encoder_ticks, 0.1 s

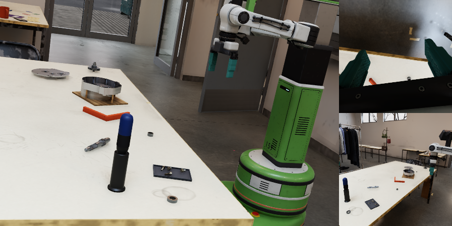R joints -118 91 83 116 -94 -96 -19, 516 326 241, 0 0 -100, -34 94 0, 94. Torso joints 379. Base. Camera 1313 1993 553, -33 -90 -27, -94 30 17
706,3084,2995,3370,977,957,1837,94,379,0,0,2048

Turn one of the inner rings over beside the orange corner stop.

788,3069,3025,3291,1013,978,1757,94,379,0,0,2048
